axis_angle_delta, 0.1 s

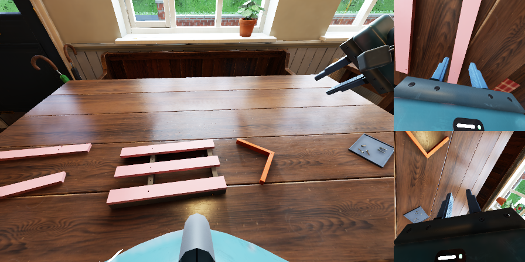R 450 -297 277, 63 12 -76, 56 61 56, 32. L 323 549 65, -1 0 -100, -94 -33 1, 48. Base. Head 0 42. Camera 113 0 431, 74 0 -67, 0 -100 0

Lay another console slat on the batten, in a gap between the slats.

right position: 0.0 0.0 0.0; rotation: -0.52 0.60 -0.61 0.1
left position: 0.1 0.3 -1.8; rotation: 0.39 -0.73 0.57 0.4
head: 0.0 0.2
